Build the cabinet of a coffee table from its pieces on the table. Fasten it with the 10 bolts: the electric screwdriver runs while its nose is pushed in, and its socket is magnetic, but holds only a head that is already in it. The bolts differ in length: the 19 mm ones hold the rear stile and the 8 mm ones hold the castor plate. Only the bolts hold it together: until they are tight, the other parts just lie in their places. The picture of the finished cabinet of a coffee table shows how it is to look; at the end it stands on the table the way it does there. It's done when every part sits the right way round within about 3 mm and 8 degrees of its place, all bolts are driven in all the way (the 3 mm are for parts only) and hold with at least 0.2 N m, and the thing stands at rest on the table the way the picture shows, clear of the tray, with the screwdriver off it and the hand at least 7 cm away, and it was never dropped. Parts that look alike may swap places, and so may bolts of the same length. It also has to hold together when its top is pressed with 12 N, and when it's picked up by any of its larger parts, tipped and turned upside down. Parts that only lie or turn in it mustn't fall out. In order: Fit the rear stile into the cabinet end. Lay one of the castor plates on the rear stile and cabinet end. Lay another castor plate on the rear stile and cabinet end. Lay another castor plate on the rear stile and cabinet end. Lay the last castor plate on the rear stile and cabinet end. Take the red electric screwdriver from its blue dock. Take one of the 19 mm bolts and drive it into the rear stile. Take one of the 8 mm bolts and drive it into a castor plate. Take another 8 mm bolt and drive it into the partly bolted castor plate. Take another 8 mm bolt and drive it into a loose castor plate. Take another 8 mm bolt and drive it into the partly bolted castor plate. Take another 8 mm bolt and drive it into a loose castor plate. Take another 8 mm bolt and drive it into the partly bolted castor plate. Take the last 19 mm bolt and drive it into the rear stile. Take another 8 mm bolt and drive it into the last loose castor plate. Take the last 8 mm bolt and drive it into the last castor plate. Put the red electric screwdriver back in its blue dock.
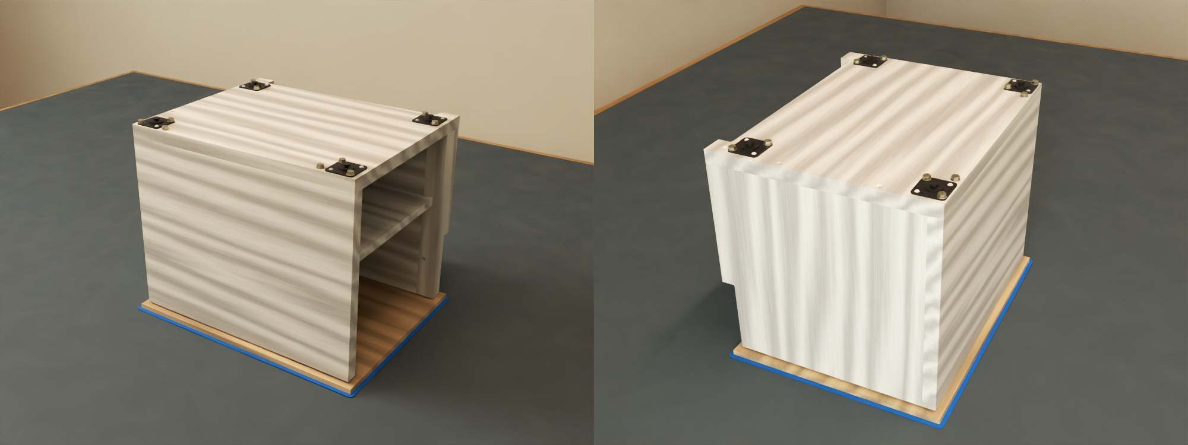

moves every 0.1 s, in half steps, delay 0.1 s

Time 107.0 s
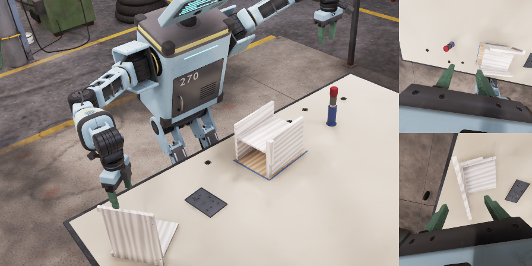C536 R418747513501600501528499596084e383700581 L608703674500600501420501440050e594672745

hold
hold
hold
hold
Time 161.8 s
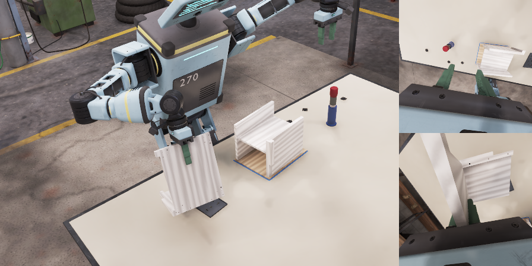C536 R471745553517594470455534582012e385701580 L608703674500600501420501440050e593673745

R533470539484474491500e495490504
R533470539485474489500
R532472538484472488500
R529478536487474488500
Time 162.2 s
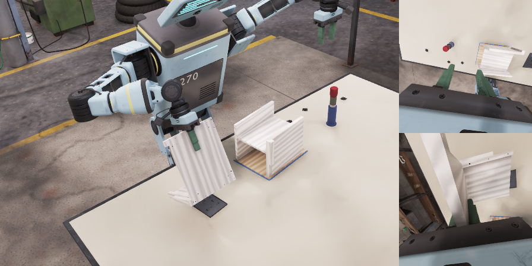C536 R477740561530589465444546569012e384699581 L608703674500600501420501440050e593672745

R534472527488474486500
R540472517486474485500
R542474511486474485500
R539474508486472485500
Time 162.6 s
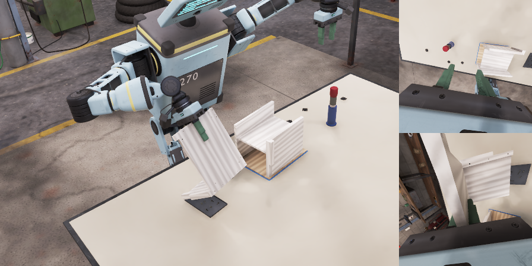C536 R485735566546581464437559551012e383700581 L608703674500600501420501440050e593672745

R533474509489472485500e492498504
R530474510490474483500
R526474512489474482500
R524474515490474480500
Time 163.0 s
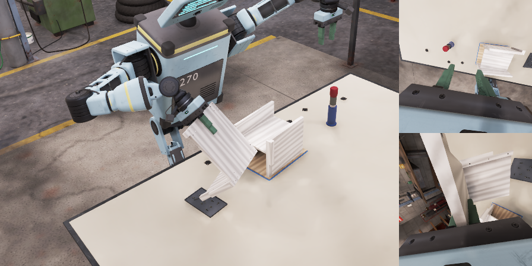C536 R493729568565570471437571530012e381701582 L608703674500600501420501440050e593672745

R520476517491474481500 L495500494
R516476519494474481500 L487500483
R514478522494474481500 L473500466
R510478524494474481500 L459500448
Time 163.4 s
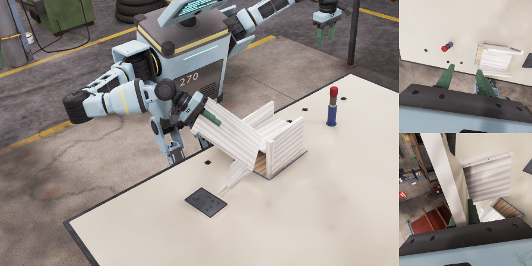C536 R497725572578560481442580516012e378702583 L606703671500600501420501440050e593672744

R507478527495474479500 L445500433
R505478531498474479500 L438500425e486470438
R504478535498474479500 L433500422
R503480537498476479500 L434498420
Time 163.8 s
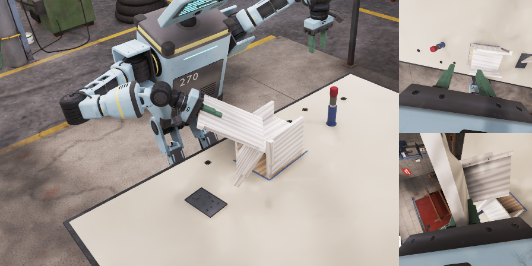C536 R499720580589546500454589502012e374705586 L592703653500600502420501440050e590665728

R502480538499476477500 L435500419
R502482541501474478500 L438500418e470478422
R503484544502474480500 L437500420
R503484547502474480500 L436500421
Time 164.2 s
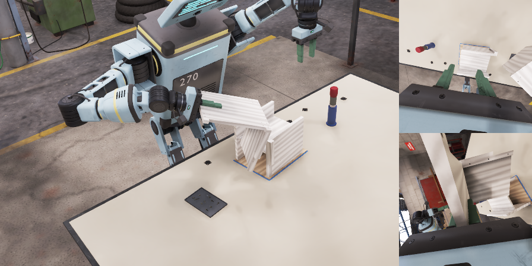C536 R499717588593534517466594495012e372707587 L580703637500600502420501440050e586661715

R504486545502474480500 L438502423
R505484541505476479500 L440500422
R508484530507474480500 L439500424
R511484518507474480500e528530486 L436500424e444498427
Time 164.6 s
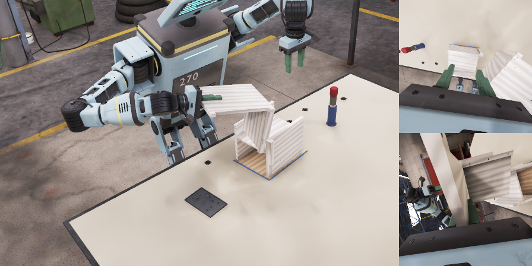C536 R500714597591520536481598494012e373712586 L566703619500600502420501440050e578660697

R517484510510474480500 L443500429
R520486510510476480500 L451500438
R519488509510480483500 L466500455
R515492506508484486500 L478500472
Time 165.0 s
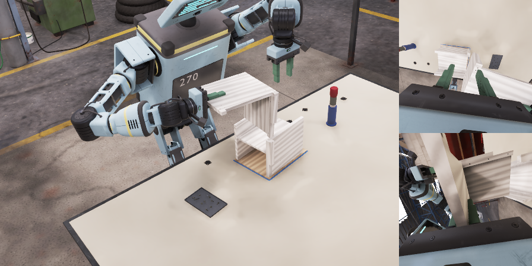C536 R504712599583506555495600497012e382720582 L555703604500600502420501440050e566661681

R509494504504492491500 L489498487
hold
hold
R499496502502500497500
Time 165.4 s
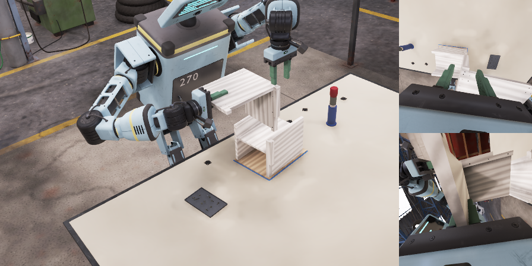C536 R505711600580501559499600499012e386723581 L553703602500600501420501440050e562662677

hold
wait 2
R500498500504500495500
hold
hold
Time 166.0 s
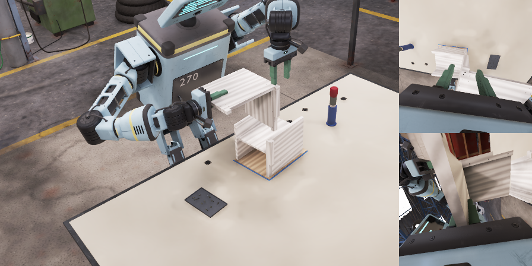C536 R505711600580500559500600500012e386724581 L553703602500600501420501440050e562662677

hold
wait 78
L500500500
L498508499
L498518499500500500503
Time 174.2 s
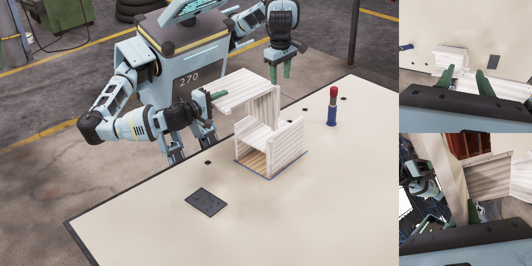C536 R505711600580500559500600500012e386724581 L553703602500600501420501440050e562662677

L498536499
L497550500499500502497
L497554500
L500552500498500499496
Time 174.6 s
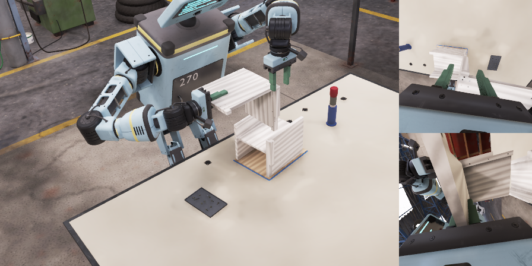C536 R505711600580500559500600500012e386724581 L552712602500600501420500440047e565665677

L499554502
L498554503
L499544502
L497532500502500501494
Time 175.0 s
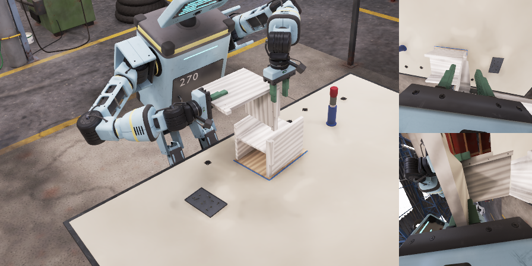C536 R505711600580500559500600500012e386724581 L552724602500600501420501440045e569669677

L496520502
L498514503500500500497
L498510503e500496503
L498510503
